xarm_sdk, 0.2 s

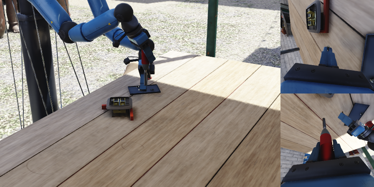R 704 -148 239, 25 41 -88, -85 52 1, 38. L 633 -85 63, 32 -67 -67, -25 62 -75, 3. Base. Camera 1514 -1475 740, -50 77 -39, 84 54 -2
right.set_servo_cartesian([703.6, -147.5, 238.6, 179.5, 28.9, -121.9])
right.set_gripper_position(341)
left.set_servo_cartesian([633.1, -85.2, 63.3, -131.8, 1.6, -156.0])
left.set_gripper_position(25)
base.move(0.0, 0.0, 0.0)

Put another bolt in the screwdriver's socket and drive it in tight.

right.set_servo_cartesian([703.4, -147.6, 239.6, 179.5, 28.8, -121.9])
right.set_gripper_position(253)
left.set_servo_cartesian([638.2, -93.2, 66.3, -128.8, -8.1, -145.6])
left.set_gripper_position(0)
base.move(0.0, -0.1, 0.0)
